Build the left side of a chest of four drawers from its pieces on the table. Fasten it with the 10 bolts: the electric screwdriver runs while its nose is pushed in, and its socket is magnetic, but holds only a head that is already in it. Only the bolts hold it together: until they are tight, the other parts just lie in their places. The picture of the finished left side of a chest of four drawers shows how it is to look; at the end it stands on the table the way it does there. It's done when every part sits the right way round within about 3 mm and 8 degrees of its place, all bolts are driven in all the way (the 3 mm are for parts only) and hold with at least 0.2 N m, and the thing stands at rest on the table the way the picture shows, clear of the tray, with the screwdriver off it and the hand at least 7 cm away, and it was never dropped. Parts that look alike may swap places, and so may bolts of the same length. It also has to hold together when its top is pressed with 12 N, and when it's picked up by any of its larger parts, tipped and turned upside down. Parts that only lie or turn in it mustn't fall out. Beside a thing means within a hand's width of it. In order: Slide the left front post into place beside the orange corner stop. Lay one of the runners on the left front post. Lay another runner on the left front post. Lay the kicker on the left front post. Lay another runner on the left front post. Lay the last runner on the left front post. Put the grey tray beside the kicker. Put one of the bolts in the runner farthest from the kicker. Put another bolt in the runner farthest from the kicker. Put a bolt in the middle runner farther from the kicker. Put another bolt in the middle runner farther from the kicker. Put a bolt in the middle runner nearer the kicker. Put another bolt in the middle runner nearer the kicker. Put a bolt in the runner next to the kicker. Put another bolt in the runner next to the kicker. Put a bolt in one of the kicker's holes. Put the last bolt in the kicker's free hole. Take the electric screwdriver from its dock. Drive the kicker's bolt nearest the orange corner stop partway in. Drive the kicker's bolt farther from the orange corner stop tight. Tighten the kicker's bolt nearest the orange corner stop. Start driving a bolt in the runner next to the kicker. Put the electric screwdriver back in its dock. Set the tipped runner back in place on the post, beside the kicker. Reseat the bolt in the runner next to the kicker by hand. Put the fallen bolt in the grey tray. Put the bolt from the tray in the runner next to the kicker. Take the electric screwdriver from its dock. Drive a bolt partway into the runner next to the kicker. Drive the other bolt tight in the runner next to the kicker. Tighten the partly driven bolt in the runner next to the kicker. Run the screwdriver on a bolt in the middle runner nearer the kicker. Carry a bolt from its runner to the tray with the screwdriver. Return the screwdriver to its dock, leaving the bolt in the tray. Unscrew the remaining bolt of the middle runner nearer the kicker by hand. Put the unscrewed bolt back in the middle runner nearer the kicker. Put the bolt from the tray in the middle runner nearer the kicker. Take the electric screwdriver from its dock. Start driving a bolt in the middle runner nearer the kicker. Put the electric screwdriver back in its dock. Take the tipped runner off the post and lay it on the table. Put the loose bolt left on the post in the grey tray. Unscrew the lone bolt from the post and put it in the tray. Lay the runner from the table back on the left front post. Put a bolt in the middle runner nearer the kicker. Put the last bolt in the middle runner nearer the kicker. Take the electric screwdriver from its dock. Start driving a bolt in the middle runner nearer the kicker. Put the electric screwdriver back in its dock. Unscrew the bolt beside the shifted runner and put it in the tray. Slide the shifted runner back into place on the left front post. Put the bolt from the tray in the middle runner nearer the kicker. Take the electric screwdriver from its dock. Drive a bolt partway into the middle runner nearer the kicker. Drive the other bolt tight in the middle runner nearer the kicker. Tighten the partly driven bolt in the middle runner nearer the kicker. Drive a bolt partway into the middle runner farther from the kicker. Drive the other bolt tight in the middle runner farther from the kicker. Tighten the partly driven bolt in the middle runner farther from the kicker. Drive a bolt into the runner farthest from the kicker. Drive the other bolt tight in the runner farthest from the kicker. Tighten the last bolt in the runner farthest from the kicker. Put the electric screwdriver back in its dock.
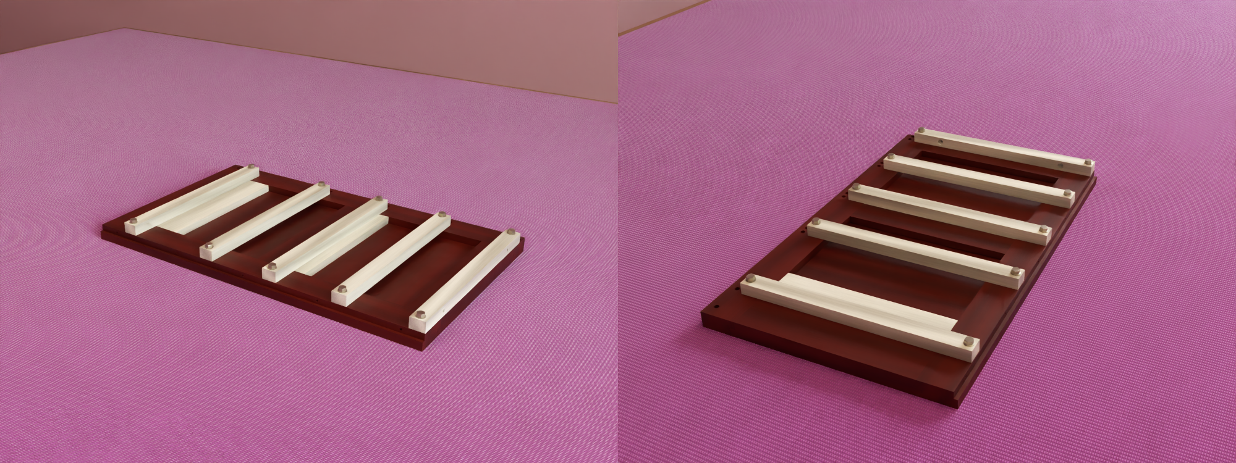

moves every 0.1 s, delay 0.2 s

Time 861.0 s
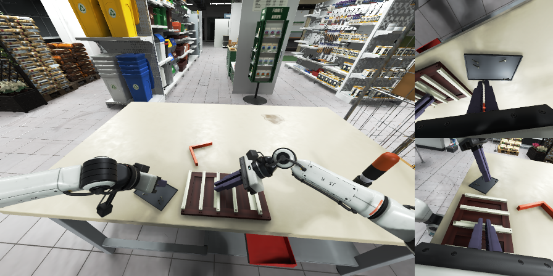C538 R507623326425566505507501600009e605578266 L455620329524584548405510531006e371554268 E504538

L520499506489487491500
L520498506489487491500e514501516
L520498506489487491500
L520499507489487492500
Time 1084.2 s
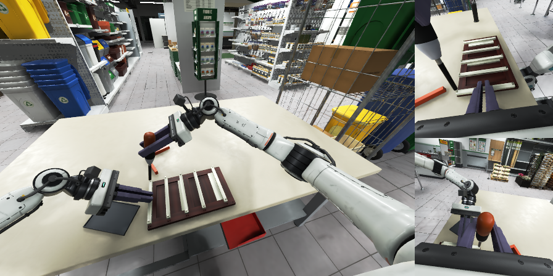C538 R447581335414544475473501596036e565569311 L450620318571567521529499404008e378570232 E484538

hold
hold
hold
hold
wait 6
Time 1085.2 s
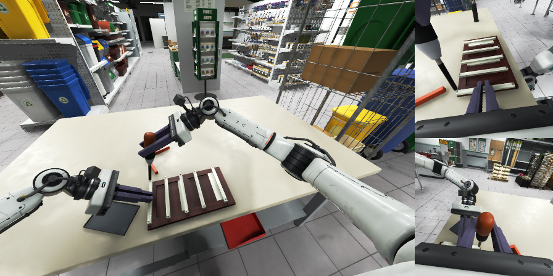C538 R447581335414544475473501596036e565569311 L450620318571567521529499404008e378570232 E484538

hold
hold
hold
hold
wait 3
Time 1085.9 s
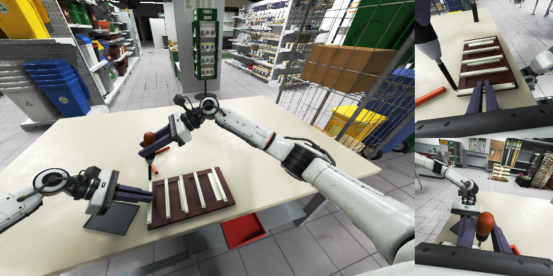C538 R447581335414544475473501596036e565569311 L450620318571567521529499404008e378570232 E484538

hold
hold
hold
hold
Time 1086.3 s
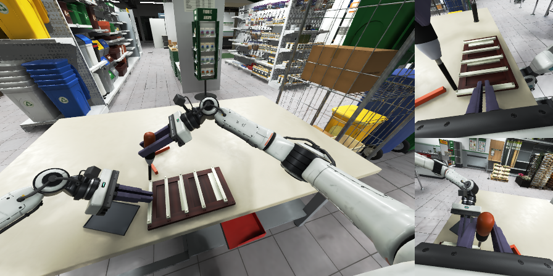C538 R447581335414544475473501596036e565569311 L450620318571567521529499404008e378570232 E484538

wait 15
R500500499
R500502498501499499500
R499504498502499498500
R499504499
R500503499
